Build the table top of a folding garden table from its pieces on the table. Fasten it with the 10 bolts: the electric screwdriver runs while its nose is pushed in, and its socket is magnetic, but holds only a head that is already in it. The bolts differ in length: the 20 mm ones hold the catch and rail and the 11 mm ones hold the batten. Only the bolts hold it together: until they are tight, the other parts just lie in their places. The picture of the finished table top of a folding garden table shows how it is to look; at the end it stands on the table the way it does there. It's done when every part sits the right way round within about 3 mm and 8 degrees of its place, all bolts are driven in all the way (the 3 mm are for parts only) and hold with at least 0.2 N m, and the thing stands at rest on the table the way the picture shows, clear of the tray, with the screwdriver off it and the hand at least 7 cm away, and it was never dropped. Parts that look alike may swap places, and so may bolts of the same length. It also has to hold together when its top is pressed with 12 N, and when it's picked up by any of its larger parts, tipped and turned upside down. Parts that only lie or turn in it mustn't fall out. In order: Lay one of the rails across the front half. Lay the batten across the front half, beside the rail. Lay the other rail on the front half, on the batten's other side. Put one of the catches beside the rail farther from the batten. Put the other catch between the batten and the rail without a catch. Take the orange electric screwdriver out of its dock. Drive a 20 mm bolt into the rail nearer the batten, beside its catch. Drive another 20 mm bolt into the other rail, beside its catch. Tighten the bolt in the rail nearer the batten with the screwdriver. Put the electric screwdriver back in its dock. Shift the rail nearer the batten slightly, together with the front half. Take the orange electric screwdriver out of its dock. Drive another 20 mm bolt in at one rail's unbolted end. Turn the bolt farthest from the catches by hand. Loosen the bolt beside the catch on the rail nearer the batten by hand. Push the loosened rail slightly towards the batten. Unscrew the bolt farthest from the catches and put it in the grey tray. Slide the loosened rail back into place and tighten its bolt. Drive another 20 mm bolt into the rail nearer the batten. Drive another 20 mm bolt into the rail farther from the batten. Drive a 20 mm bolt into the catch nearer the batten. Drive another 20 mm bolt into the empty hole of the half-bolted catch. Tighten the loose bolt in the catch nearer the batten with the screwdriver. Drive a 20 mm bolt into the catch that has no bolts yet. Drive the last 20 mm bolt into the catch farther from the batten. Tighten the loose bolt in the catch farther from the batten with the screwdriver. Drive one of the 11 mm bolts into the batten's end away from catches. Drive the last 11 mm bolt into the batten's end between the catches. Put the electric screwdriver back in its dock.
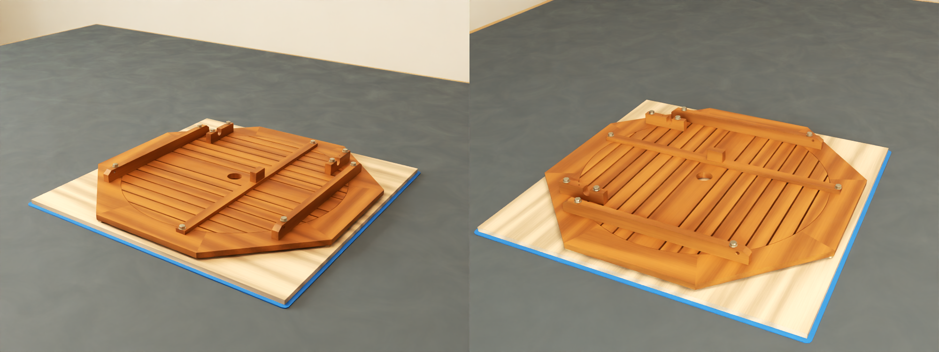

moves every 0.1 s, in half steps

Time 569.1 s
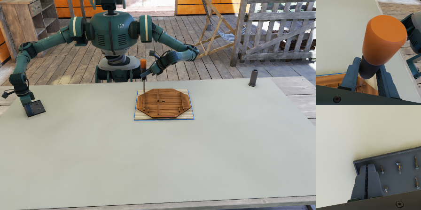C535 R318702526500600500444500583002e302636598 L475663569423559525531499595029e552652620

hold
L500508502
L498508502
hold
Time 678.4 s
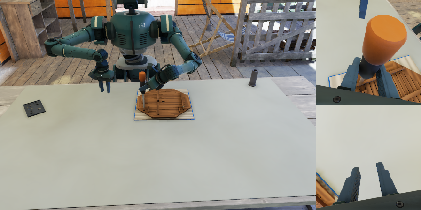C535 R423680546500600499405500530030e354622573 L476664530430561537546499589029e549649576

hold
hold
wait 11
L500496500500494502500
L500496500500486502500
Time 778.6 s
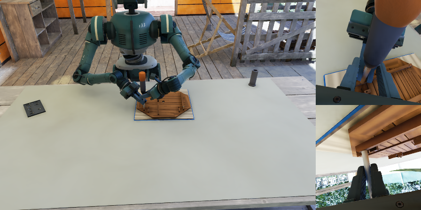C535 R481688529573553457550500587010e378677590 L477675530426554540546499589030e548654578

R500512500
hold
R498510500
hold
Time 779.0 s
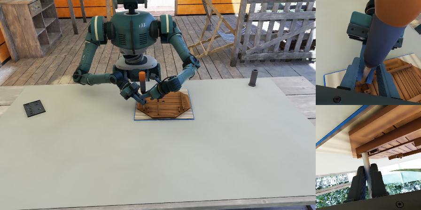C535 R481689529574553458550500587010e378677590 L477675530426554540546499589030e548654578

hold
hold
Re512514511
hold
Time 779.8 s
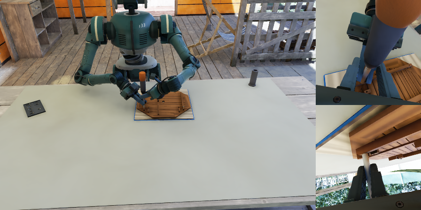C535 R481689530573553458550500587009e379679592 L477675530426554540546499589030e548654578

hold
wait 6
Re504504506
hold
hold
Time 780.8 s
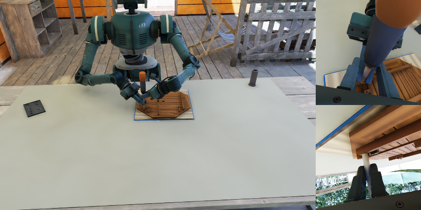C535 R481689530573553458550501587009e380680592 L477675530426554540546499589030e548654578

L500504500
L500506500
L500510500
L500512500
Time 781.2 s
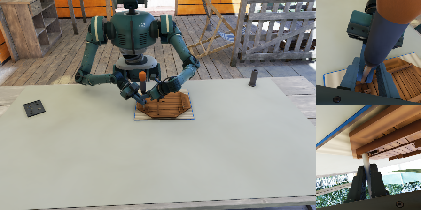C535 R481689530573553458550501587009e380680592 L477677530426554540546499589030e548654578

L500514500
L500512498
L500508498
L500506500
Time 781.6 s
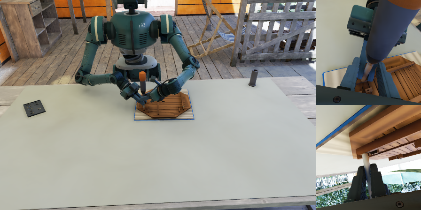C535 R481689530573553458550501587009e380680592 L477679530426554540546499589030e547655578

hold
hold
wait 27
L500500500500500500470
hold
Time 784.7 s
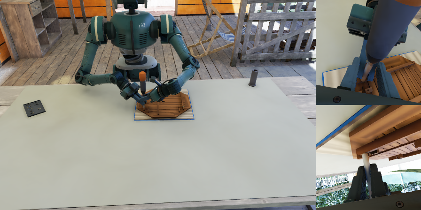C535 R481689530573553458550501587009e380680592 L477679530426554540546499589026e547655578

hold
hold
hold
hold
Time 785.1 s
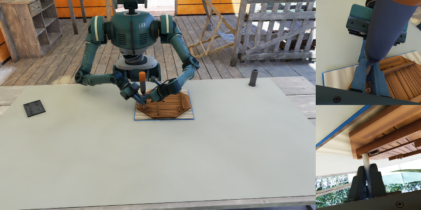C535 R481689529573553458550500587009e380680592 L477679530425554539546499589009e548655578

hold
hold
hold
hold
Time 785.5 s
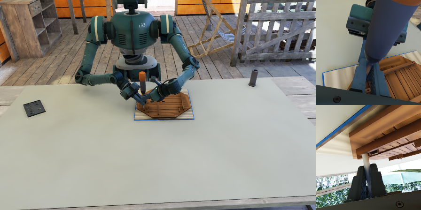C535 R481689529573553458550500587009e380680592 L477679530425554540546499589009e548655578

hold
hold
hold
hold
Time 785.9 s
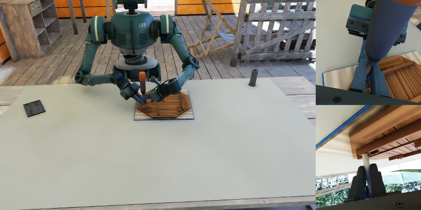C535 R481689529573553458550500587009e380680592 L477679530425554540546499589009e547655578

hold
hold
hold
hold
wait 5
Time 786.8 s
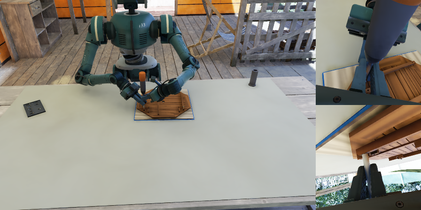C535 R481689529573554458550500587009e380680592 L477679530425554539546499589009e548655578

hold
hold
hold
hold
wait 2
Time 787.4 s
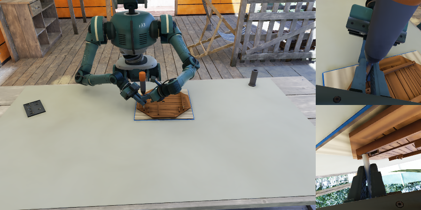C535 R481689529573554458550500587009e380680592 L477679530425554539546499589009e548655578

hold
hold
hold
hold
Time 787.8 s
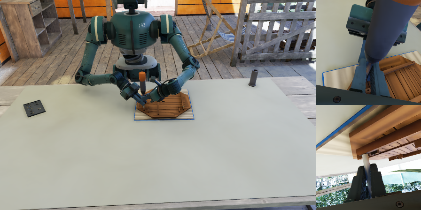C535 R481689529573554458550500587009e380680592 L477679530426554540546499589009e547655578

hold
hold
hold
hold
hold
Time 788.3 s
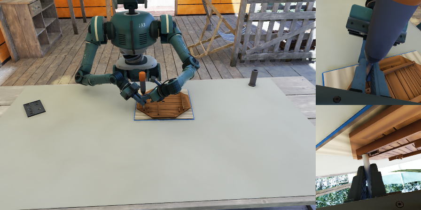C535 R481689529573554458550500587009e380680592 L477679530425554539546499589009e548655578

hold
hold
hold
hold
hold
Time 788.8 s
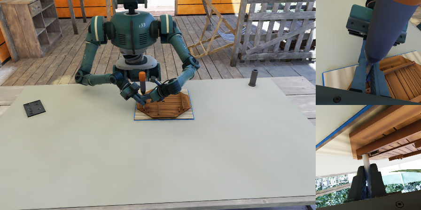C535 R481689529573554458550500587009e380680592 L477679530426554540546499589009e547655578

hold
hold
hold
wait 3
R500502502500482500500e491486486 L498502498500482500500
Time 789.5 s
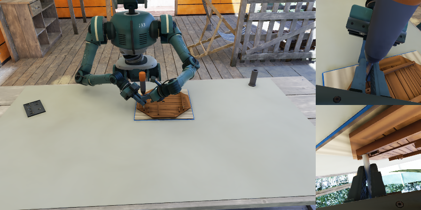C535 R481689530574554459549500587009e380680592 L477679530425554539545499589009e547655578

R502504502500454502500e487474469 L496502496500454498500
R502504504498436502500 L498504494500436500500
R502506506498428502500e517462447 L498504492500426500500e578518578
R502506506500418502500 L500506490502416498500
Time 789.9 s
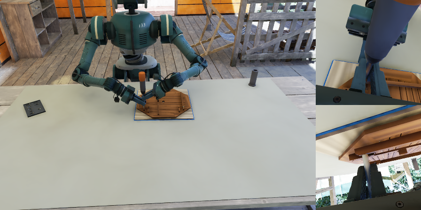C535 R481689531585553499501499600009e379672583 L477679529416555498497499600009e561660591

R502504506498416502500 L502504492500414500500
R500504506498428502500 L504504492500428502500
R500504506498438500500 L504502494500440500500e518508535
R498504504498444500500 L504502494502444500500
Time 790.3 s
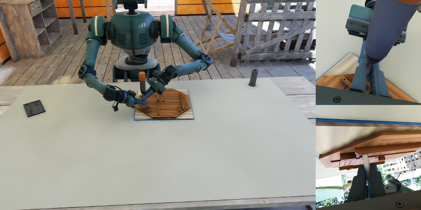C535 R480690532574553543450499587009e394662570 L477680528428555456447499585009e571660603

R500502504498464500500 L504500496500462502500
R500502502498486502500
hold
hold
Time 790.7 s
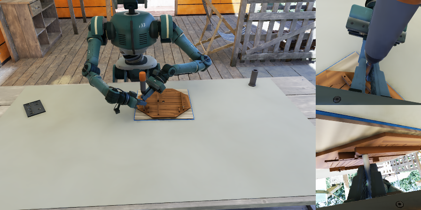C535 R480690532568553550441500581009e402657567 L478680528433554449438499579009e570663606

hold
hold
hold
hold
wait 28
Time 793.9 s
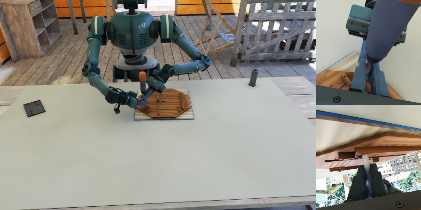C535 R480690532568553550441500581009e402657567 L478680528433554449438499579009e570663606

hold
hold
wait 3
L500502498502510498500
L500502500502526498500
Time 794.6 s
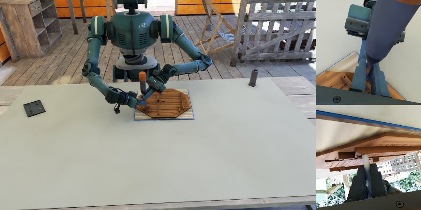C535 R480690532568553550441500581009e402657567 L478680528431554453443498582009e571662605

L500502500500534500500
L502502500500536500500
L502502500500526500500
hold
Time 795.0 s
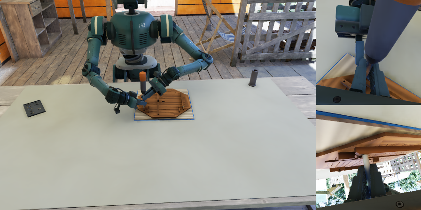C535 R480690532568553550441499581009e402657566 L477680528422554468462499592008e571658602

hold
hold
hold
hold
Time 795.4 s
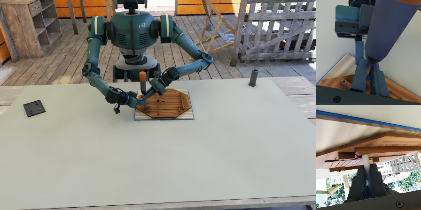C535 R480690532568553550441500581009e402657567 L477680528422554468462499592009e571658602

hold
L502500498502504500500
L502500498502516498500
L502500500500528498500
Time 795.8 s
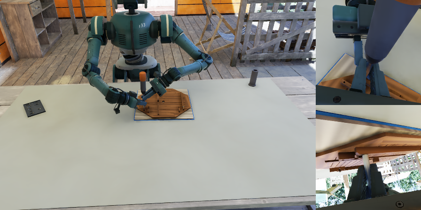C535 R480690532568553550441499581009e402657567 L477680529420554475469499595009e571658601

R500502502 L500500500500534500500
L500500500500534500500
L500500500500522500500
hold
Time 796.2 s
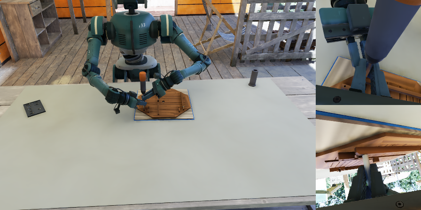C535 R480690532568553550441500581009e402657567 L477680529417554491488499599009e567658596

hold
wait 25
L500500498500500502538
hold
hold
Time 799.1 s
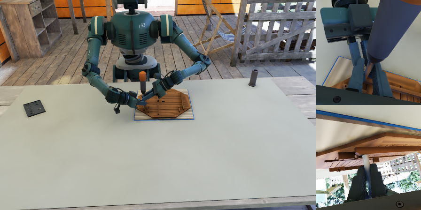C535 R480690532568554550441500581009e402657567 L477680529416554491488499599019e567659596

L498500498500502500500
hold
L498502498
hold
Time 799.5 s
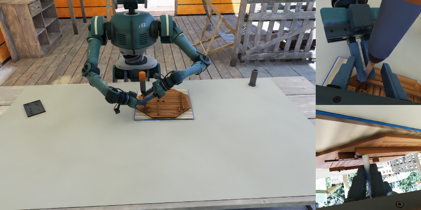C535 R480690532568553550441500581009e402657567 L477680529416554492489498599047e566659596

hold
L500498500
L500494500500498498500
L500488500500498496500
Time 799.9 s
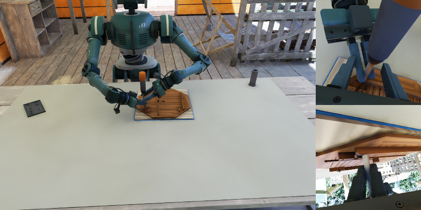C535 R480690532568554550441500581009e402657567 L477679529417555491488499599047e567658596

L500480500500496494500
L500472500500496494500
L500468500500494492500
L500466498500494492500
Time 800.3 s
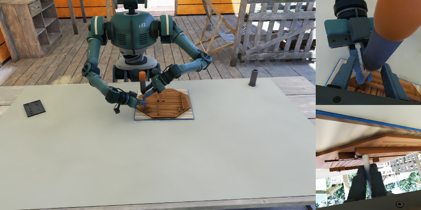C535 R480690532568554550441500581009e402657567 L477673529420559488484499599047e568655594

L500466498500496494500
L500468500500498496500
L500472500
L500476500
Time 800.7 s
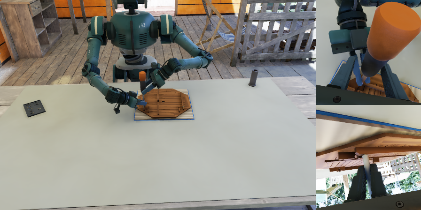C535 R480690532568554550441500581009e402657567 L477666528422561487483499599047e569651592

L500482500
L500488500
hold
hold
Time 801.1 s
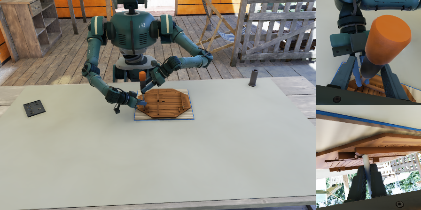C535 R480690532568554550441500581009e402657567 L477664528422561487483499599047e569650591

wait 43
L500498502
L500498504
L500498502500500500460
L500500500502500500460
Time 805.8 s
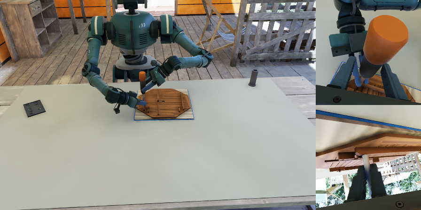C535 R480690532568554550441500581009e402657567 L477664529422561487483499599043e569650592

L498500500502500500460
L498500500500500500466
L500500500
hold
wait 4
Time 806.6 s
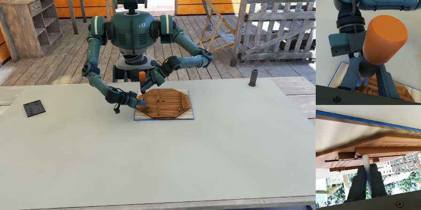C535 R480690532568553550441500581009e402657567 L477664529422561487483499599029e569650591

Le496508500
hold
R500502502500500500520
hold
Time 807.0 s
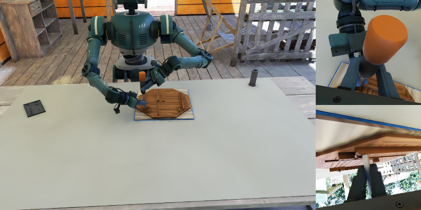C535 R480690532568553550441500581011e401657567 L477664529422561488483499599029e568651591

hold
hold
hold
hold
R500498498
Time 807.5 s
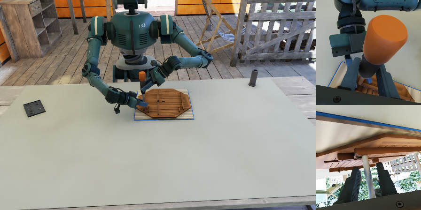C535 R480690532568553550441500581029e401657567 L477664529422561487483499599029e568651592

R496494494
R488490489
R473482483
R459474478498498504500
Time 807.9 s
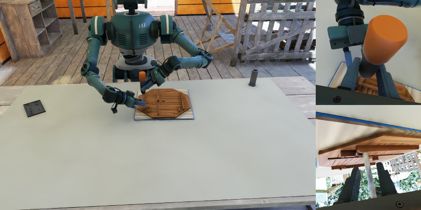C535 R476687529568554550441500581029e400656566 L477664529422561487483499599029e568651592

R449470480492492510500
R440472489487486517500
R430478505479480525500
R421486522473474529500
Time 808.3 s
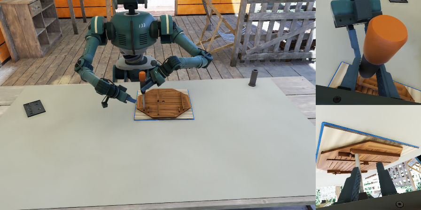C535 R462681528553569549432501573029e394650563 L477664529422561488483499599029e568651592

R418492536469472531500
R422496544464470532500
R424498548463470530500e419468512
R424500550463472526500
